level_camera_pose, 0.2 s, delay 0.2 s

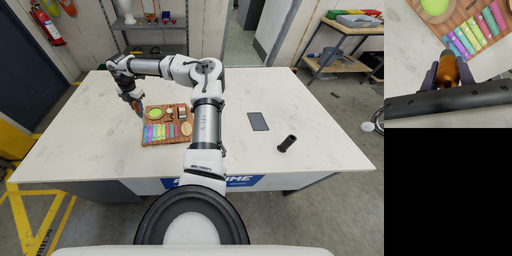R -272 495 514, 1 100 0, 94 -1 -34, 34. Base. Head 0 52. Camera 683, 0 79 62, 100 0 0
R432624378501600500594499466034 B500500500 E500500

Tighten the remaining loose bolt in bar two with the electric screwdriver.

R432625378501600500594499466000
